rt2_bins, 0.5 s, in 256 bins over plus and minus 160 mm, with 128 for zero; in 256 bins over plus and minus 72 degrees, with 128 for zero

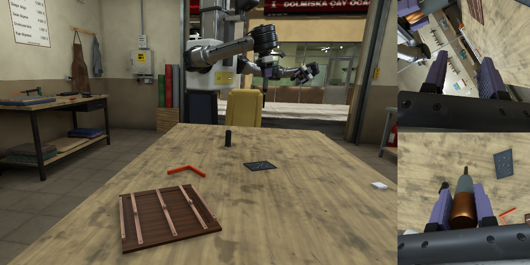R 304 111 1235, 14 15 -98, 75 -67 1, 30. L 423 288 1215, -27 -89 -37, 61 14 -78, 44. Base. Camera 829 -1196 1235, -59 77 -25, 79 62 2

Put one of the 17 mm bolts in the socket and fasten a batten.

0 128 128 128 128 128 128 255 128 128 128 128 128 128 134 139 134 125
